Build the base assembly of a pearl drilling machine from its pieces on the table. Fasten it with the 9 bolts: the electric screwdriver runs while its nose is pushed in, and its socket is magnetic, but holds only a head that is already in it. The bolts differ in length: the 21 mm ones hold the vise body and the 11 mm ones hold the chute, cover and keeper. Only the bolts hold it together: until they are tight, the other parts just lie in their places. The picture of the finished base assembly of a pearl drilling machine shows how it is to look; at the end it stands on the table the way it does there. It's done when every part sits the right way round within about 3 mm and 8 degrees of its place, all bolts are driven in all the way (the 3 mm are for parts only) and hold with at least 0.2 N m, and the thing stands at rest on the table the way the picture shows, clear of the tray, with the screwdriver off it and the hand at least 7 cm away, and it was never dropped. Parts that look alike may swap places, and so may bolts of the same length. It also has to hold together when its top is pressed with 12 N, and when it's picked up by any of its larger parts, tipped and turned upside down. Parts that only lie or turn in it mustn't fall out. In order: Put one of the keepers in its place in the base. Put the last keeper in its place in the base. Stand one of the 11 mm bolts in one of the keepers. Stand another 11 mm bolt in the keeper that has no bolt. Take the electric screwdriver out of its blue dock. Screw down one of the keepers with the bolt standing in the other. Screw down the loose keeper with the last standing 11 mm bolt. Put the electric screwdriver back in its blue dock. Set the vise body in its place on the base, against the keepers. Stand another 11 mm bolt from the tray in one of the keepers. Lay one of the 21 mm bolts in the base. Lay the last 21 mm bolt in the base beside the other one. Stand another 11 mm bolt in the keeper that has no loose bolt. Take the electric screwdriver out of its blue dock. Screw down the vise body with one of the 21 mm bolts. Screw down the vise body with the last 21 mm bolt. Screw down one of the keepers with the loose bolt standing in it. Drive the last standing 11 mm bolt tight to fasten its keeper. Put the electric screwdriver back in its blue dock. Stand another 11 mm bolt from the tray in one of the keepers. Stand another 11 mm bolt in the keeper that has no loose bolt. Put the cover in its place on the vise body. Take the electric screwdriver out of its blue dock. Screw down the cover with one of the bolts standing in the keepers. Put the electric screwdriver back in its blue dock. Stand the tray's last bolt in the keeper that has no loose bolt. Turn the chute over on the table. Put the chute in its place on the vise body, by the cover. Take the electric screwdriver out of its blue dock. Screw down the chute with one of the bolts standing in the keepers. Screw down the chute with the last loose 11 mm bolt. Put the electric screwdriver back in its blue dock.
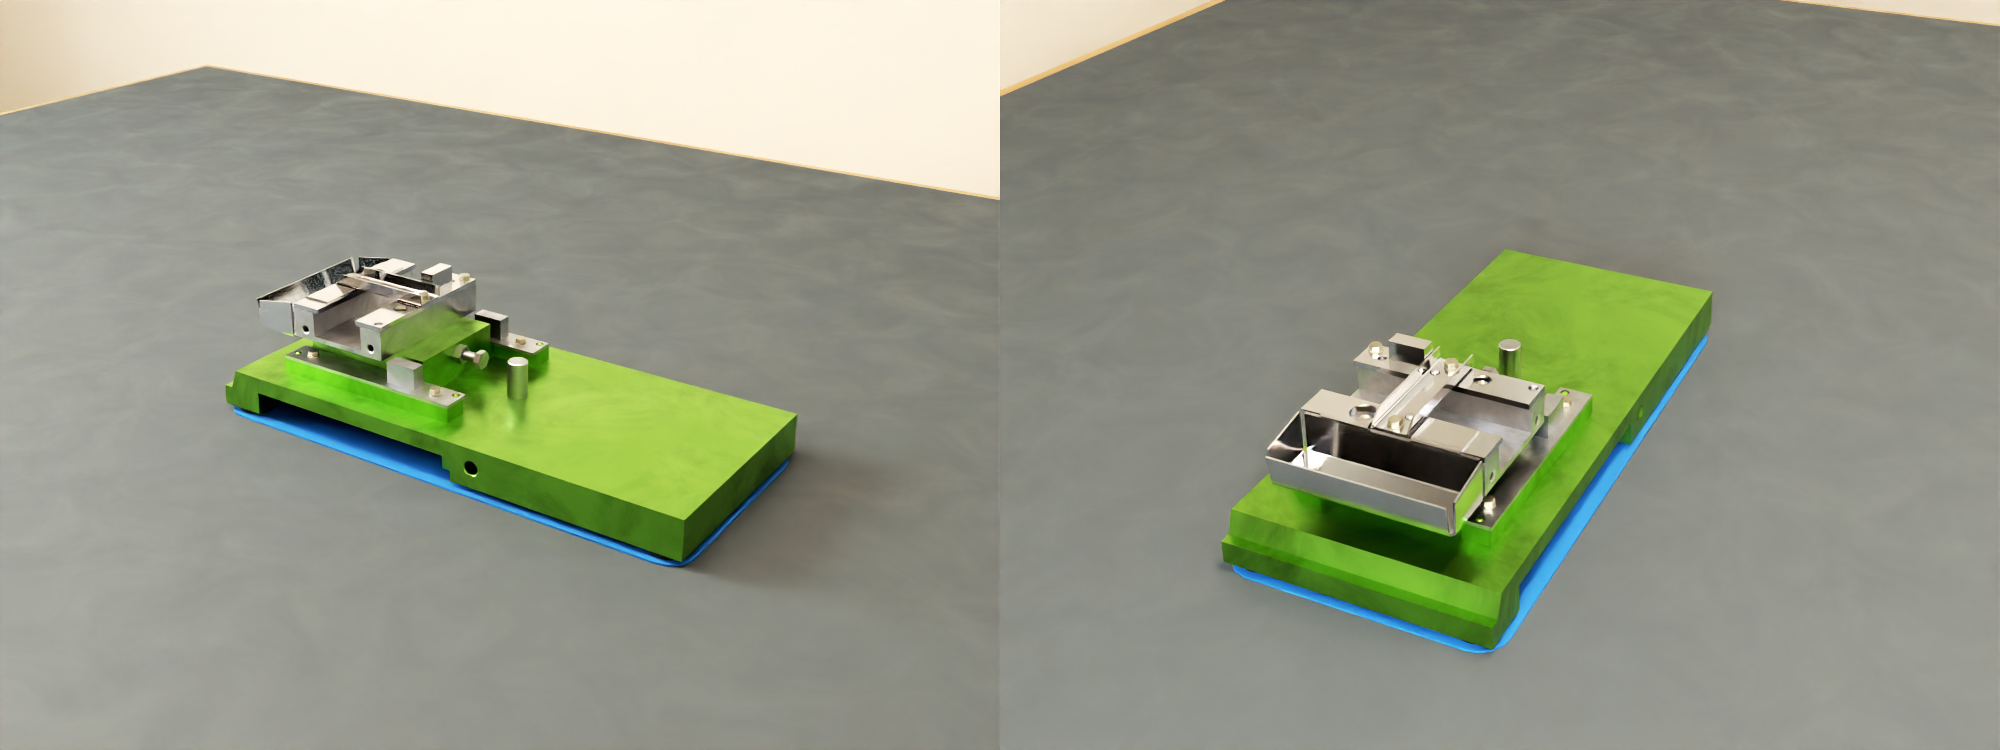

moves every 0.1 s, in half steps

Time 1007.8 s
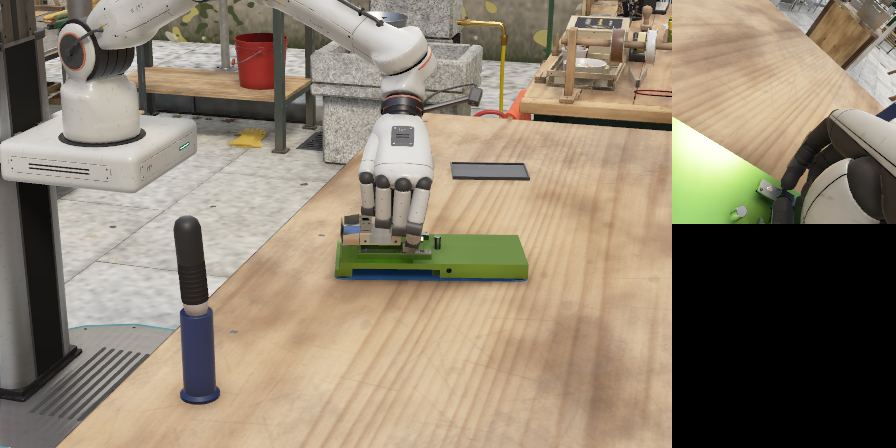C519 R533652644499600500491500400002t524551654i525586657m509562602r486557591l469556581e451561738

Ri500499501m500500503l501500502
R499496502i500497500r499501502l501500502
Rr500501501l501500502
Rl500499502
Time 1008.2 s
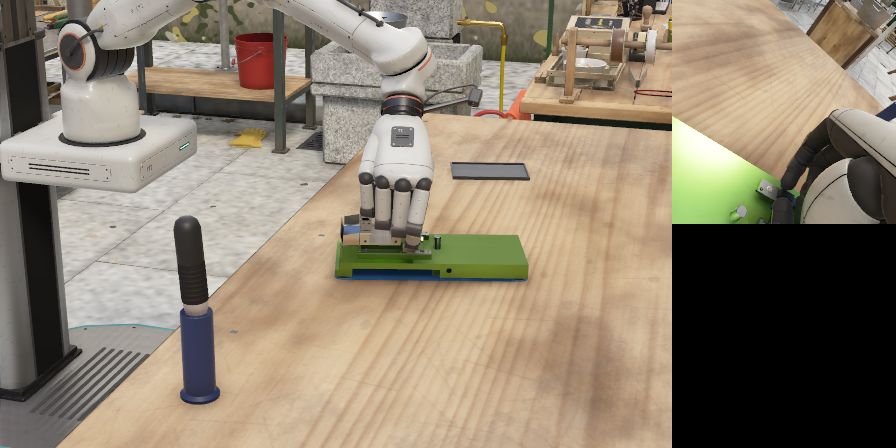C519 R533652644499600500491500400001t524551654i525585658m509561605r486557593l470556583e451561738

Ri500497499
Ri501497498
hold
R497494501i501496498
R495478502
R493462501
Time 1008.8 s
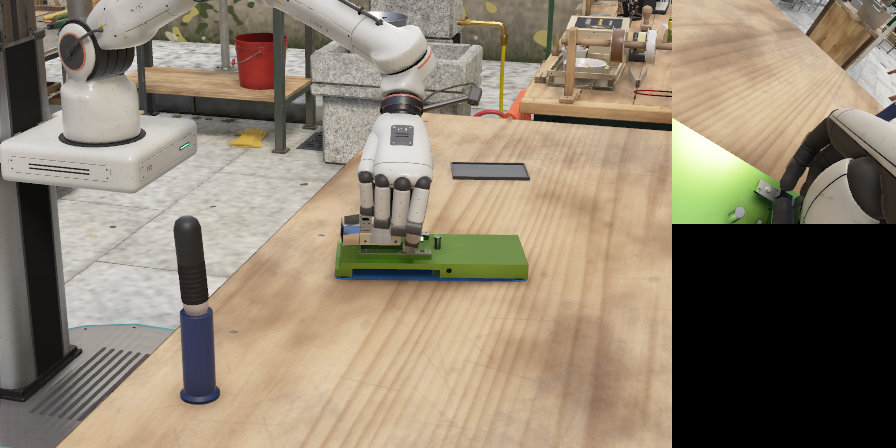C519 R533650644499600500491500400000t524551654i526582656m509561605r486557594l469555585e450560738

R487454499i499500500
R482458497i499501501
R476462496
R472466495i500501500
